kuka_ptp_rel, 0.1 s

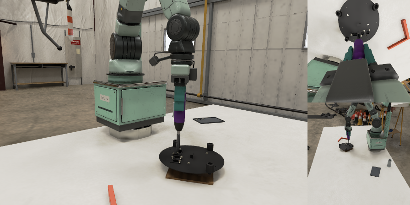R joints 19 26 14 130 -14 26 -31, 359 -74 956, 0 0 -100, 61 -80 0, 34. Camera 806 -572 1091, -74 65 -19, 66 75 2

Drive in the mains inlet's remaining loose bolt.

PTP_REL {A1 0.15, A2 -0.24, A3 0.13, A4 -0.02, A5 0.12, A6 0.26, A7 -0.14}
GRIP(0.0)
